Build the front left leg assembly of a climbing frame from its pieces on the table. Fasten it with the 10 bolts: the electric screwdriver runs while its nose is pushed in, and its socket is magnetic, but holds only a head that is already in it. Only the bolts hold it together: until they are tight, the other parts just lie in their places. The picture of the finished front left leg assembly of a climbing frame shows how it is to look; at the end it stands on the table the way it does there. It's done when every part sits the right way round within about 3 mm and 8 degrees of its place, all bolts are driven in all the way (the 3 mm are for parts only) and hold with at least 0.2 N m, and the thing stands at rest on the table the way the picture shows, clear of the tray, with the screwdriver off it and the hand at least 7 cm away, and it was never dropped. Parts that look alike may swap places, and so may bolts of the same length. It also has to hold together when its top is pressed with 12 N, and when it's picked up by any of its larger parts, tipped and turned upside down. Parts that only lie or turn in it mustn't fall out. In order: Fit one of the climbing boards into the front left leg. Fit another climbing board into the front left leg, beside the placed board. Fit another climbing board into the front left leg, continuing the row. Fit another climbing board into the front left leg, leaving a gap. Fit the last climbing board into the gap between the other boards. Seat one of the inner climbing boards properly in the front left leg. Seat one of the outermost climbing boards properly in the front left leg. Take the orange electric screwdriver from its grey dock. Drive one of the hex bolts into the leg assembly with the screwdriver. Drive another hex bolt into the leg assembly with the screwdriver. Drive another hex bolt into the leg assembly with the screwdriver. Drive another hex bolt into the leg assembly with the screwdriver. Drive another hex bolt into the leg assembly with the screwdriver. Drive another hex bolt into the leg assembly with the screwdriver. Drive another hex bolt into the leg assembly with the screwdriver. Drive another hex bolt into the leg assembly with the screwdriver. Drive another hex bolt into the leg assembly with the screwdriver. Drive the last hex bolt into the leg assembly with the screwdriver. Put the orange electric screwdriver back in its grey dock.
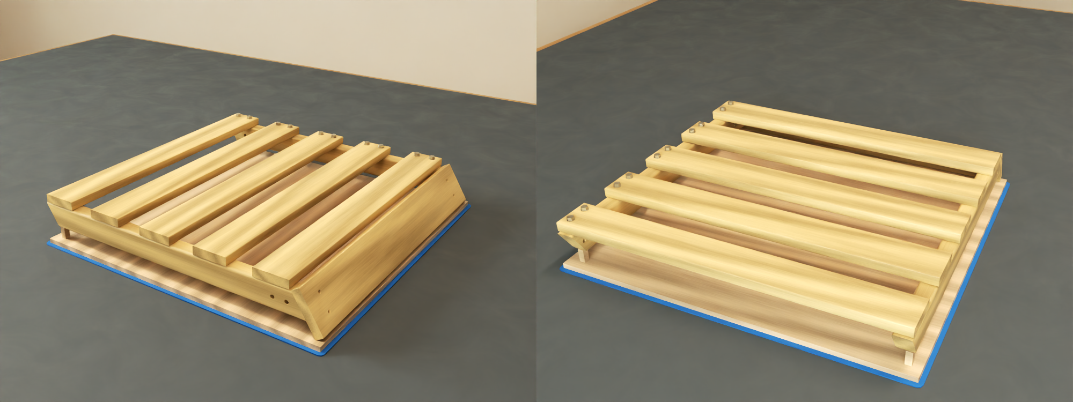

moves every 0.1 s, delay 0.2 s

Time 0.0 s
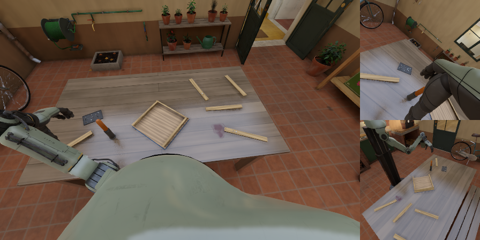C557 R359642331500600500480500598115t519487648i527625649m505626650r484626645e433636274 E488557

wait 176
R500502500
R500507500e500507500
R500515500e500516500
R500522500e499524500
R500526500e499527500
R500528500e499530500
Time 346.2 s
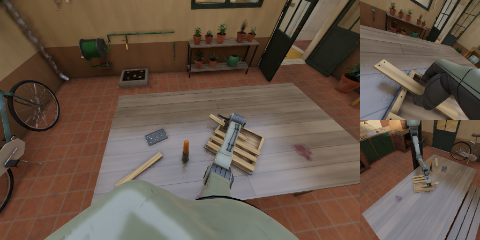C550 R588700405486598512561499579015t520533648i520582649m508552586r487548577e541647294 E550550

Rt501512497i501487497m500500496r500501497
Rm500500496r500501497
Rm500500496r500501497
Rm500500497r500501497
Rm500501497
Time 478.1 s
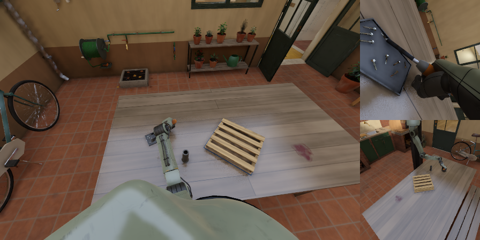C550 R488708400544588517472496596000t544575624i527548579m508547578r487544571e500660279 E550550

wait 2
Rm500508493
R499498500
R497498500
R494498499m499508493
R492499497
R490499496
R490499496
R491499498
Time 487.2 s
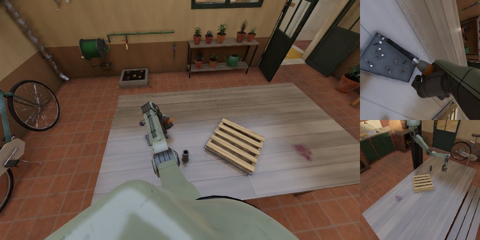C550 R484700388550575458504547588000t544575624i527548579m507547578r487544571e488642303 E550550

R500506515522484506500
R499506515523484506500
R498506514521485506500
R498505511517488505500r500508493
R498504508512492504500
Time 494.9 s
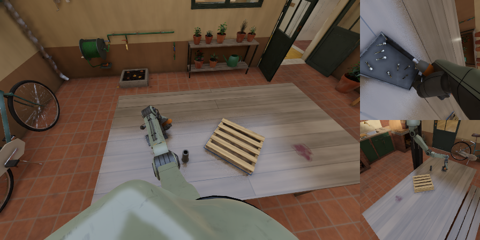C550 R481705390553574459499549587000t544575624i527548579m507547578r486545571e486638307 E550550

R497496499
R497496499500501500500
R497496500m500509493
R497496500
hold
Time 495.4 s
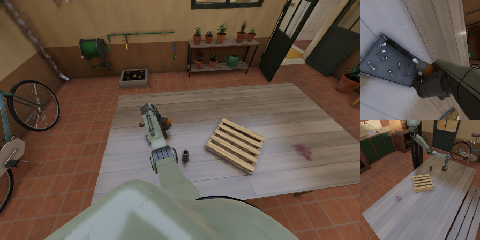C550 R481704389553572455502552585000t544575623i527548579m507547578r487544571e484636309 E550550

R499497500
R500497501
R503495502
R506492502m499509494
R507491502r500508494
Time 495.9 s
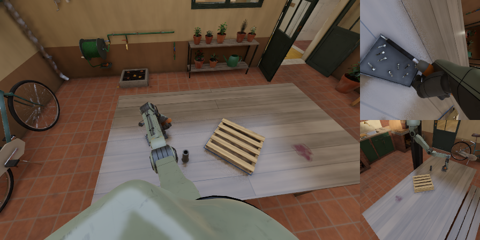C550 R481702389553572455502552585000t544575623i527548579m507548578r486545571e485635309 E550550

R505493501
R502496500
Rm500508493
hold
hold
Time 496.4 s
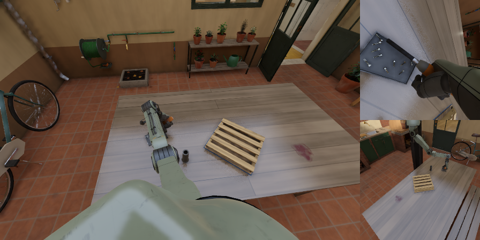C550 R484700390553572455502552585000t544575623i527548579m507548578r487545571e486636309 E550550

hold
hold
Ri500507492
hold
hold
hold
Rr499508493
hold
hold
hold
Ri501506491
hold
hold
hold
Rm501508493
hold
hold
Rr499508494
hold
hold
Rm500508493
hold
hold
Rm499509493
hold
hold
hold
hold
Rm500509494
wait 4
Ri501507492
hold
hold
hold
Rm500508493
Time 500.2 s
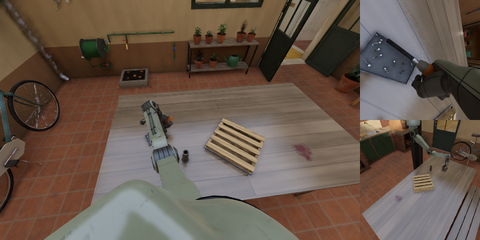C550 R483700390553572455502552585000t544575623i527548579m507548578r487544571e486636309 E550550

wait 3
R501496500501500498500r500508494
R501492500503499495500i501506491
R501485498505498488500
R502478495507498481500
R502472494510498476500
R501470493511497473500
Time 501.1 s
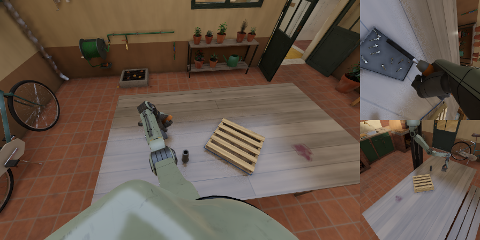C550 R485695389563566459507547588000t544575623i527548579m507547578r487545571e484637307 E550550

R500469492511497470500r499508494
R499469492511497469500
R497471492511496471500
R496474491510497473500
R497483492508498477500
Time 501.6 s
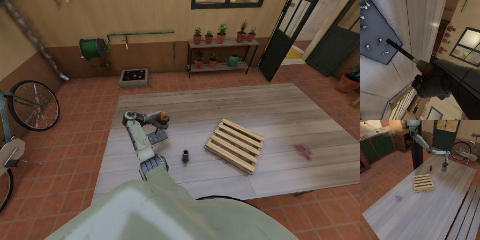C550 R486675386593528476520516597000t544575623i527548579m507547578r487545571e474641298 E550550

R497492494506498483500m501508493
R498500497503499491500
R499505498501500497500
R500505499500500499500
R500503500
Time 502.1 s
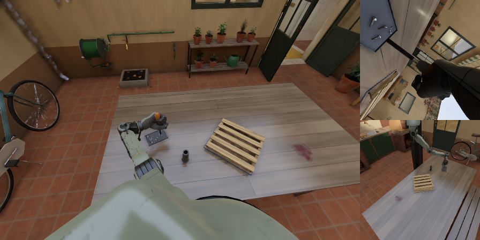C550 R485669384598505480520501598000t544575623i527548579m508547578r487544571e471640296 E550550

Rm500508493
hold
hold
Rm499509493
hold
hold
Rm500509494
Ri500507492
Rr499508494
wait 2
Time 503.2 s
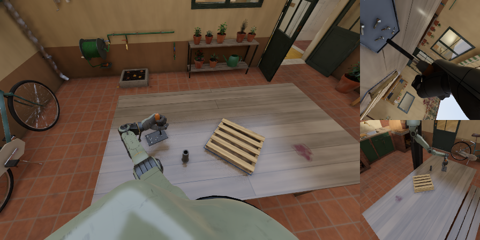C550 R485671384598504480520502598000t544575623i527548579m507548578r487545571e470639297 E550550

hold
hold
Rm500508493
hold
hold
Ri501507492
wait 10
Ri501506491
hold
R500500500
R501501499
R501502499
R501504499
R501504499
R500504500
R500503500
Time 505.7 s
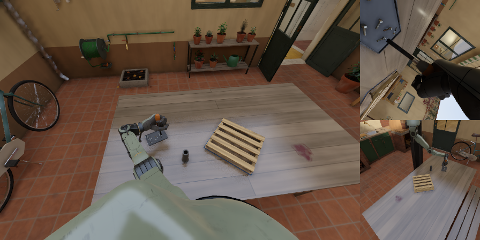C550 R485672383598504480520502598000t544575623i527548579m507547578r487545571e470639297 E550550

hold
R500501499
R501501500500498501500
R501501502500496501500i501507492
R502500502501495501500
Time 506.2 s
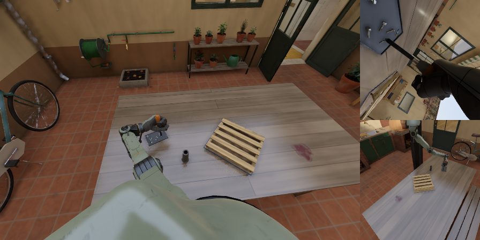C550 R485674383598504480520502598000t544575623i527548579m507547578r487545571e470639298 E550550

R502500502501494501500
R502499502500494500500
R502499502500493500500
R503500503500493501500
R503500503500492501500
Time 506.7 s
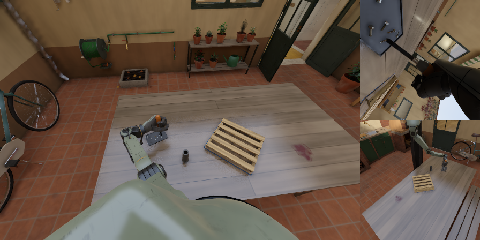C550 R486674385599504489511502599000t544575623i527548579m507547578r487545571e474645292 E550550

R503499504501491500500
R502499504501491500500
R502499504500490500500
R502499505500489500500
R502499505500488500500
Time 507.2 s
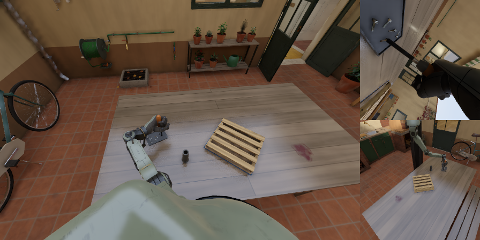C550 R487674388600505506494502600000t544575623i527548579m507547578r487545571e481653283 E550550

R502499506500487501500
R502500507500485501500
R502500507501484500500
R502500507501483500500
R501499507500482500500
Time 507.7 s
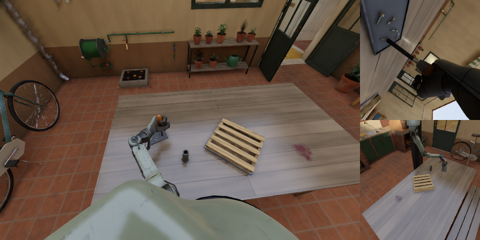C550 R487674393596505528472502596000t544575623i527548579m507547578r487545571e488659275 E550550

R501500507500482501500
R500500508500482501500
R500500507500482500500
R499500507500481500500
R498500507500481501500
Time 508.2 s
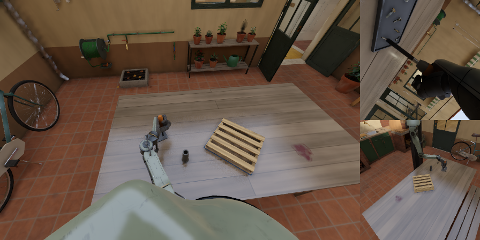C550 R486674399580505560440502580000t544575623i527548579m507547578r487545571e500665262 E550550

R498500506500482501500
R498500504500485500500m500509494
R498501503500487500500
R499501503500489500500
R501500502500494500500
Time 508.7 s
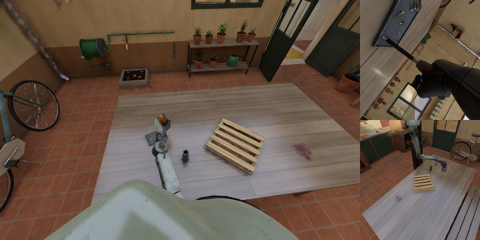C550 R484674403558504581418503558000t544575623i527548579m507548578r487545571e506667256 E550550

R501501500
R502501499500502500500
R504501497500505500500
R504501497500506500500
R503500497500506500500i500507491
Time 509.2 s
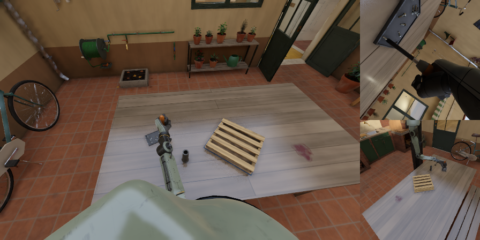C550 R484674403553505584415502553000t544575623i527548579m507548578r487545571e507667256 E550550

R503500498500505500500
R503500498500505499500
R504500498500505499500
R503500498500504500500m500508493r500508493
R502499498500503500500
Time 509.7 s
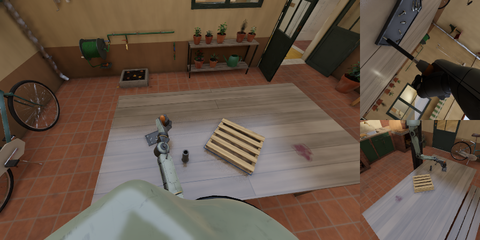C550 R487674401562505578422502562000t544575623i527548579m507548578r487545571e506667256 E550550

R501499498500503499500
R501499499500503499500
R501500499500503500500
R501500499r499508494
R501499499500501500500
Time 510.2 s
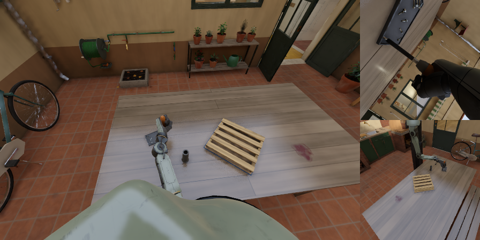C550 R488674400567504574426502567000t544575623i527548579m507547578r487545571e505666257 E550550

R501498499500501500500
R500497500i501507492m499508493
R499495500
R500494499
R500496499499500500500
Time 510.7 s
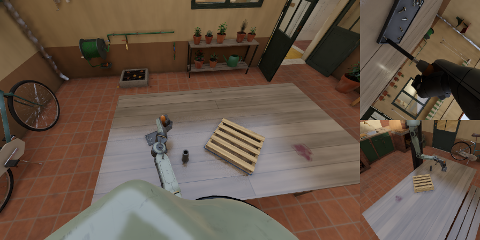C550 R488674400568504573427502568000t544575623i527548579m507547578r487545571e505666257 E550550

hold
hold
Rm500509494
hold
hold
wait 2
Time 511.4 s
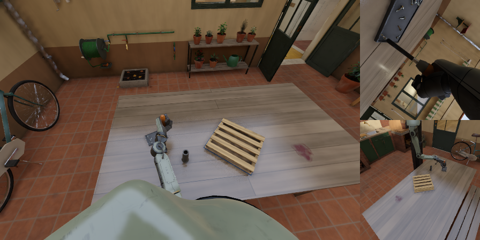C550 R488672400568504573427503568000t544575623i527548579m508548578r487545571e505666257 E550550

hold
Rm500508493
Ri501506491
hold
hold
hold
hold
hold
hold
hold
Rm501509494
Ri501507492
hold
hold
hold
Rm499508494r499508495
hold
hold
Rm500508493r499508494
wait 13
Ri500507491
hold
hold
Rr500508493
hold
R501500499499503501500
R502499498499507501500
